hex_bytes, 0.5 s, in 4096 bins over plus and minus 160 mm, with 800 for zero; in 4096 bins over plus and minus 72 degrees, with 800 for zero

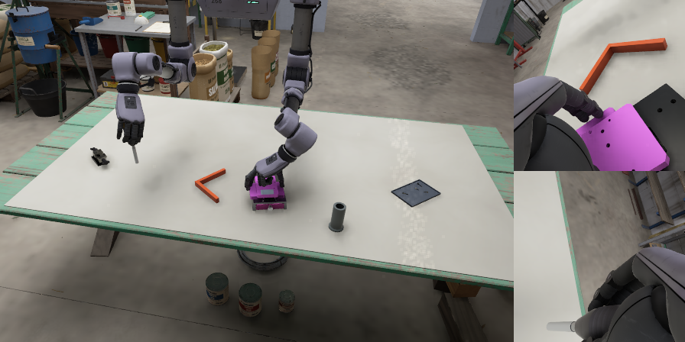R -388 599 1024, -31 95 0, 48 15 -86, 24, tips 14 25 124, 22 64 125, 5 64 125, -12 59 122, -31 59 109. L 43 768 1005, 0 100 4, 100 0 8, 96, tips 15 7 124, 25 -101 125, 5 -109 125, -11 -41 63, -27 -38 58. Base. Camera 827, 1 58 82, 100 -1 0

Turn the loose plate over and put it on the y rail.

800800800800800800E6C8008008008008008008008008008008008008008008007FD8027648008008000DE80080080080080080080087681280180680E7FA80380E800800800
